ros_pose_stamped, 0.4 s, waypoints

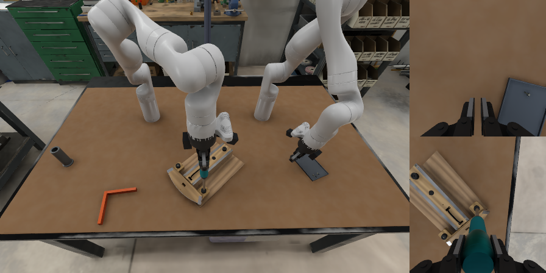R 556 -28 281, 1 3 -100, 100 4 1, 34. L 421 378 84, -14 -6 -99, -58 81 3, 8. Camera 879 -33 772, -65 1 -76, 2 100 0
right_pose: {position: {x: 0.5564, y: -0.0278, z: 0.2811}, orientation: {x: -0.694, y: -0.720, z: -0.015, w: 0.008}}
right_gripper: {position: 0.0338}
left_pose: {position: {x: 0.4212, y: 0.3783, z: 0.0845}, orientation: {x: 0.306, y: -0.949, z: 0.009, w: 0.077}}
left_gripper: {position: 0.0080}

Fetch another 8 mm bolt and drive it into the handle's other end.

right_pose: {position: {x: 0.5563, y: -0.0278, z: 0.2821}, orientation: {x: -0.694, y: -0.720, z: -0.015, w: 0.008}}
right_gripper: {position: 0.0000}
left_pose: {position: {x: 0.4017, y: 0.4051, z: 0.0853}, orientation: {x: 0.515, y: -0.856, z: -0.009, w: 0.048}}
left_gripper: {position: 0.0085}
